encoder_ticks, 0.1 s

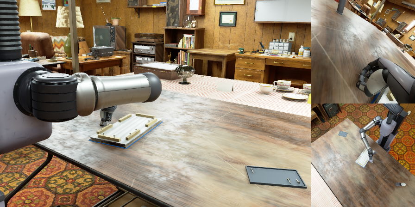R joints 87 12 75 85 72 37 -132, 495 177 -3, -15 18 -97, 76 65 0, 0, tips 14 33 90, 16 45 91, 5 37 59, -8 34 53. Torso joints 652. Base. Camera -304 -733 438, 76 59 -27, 62 -79 1
3041,2183,2903,3015,2867,2474,545,0,14,33,90,16,45,91,5,37,59,-8,34,53,652,0,0,2048

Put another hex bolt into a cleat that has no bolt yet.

3043,2184,2904,3015,2871,2475,542,1,15,34,89,16,44,91,5,37,59,-8,34,54,652,0,0,2048
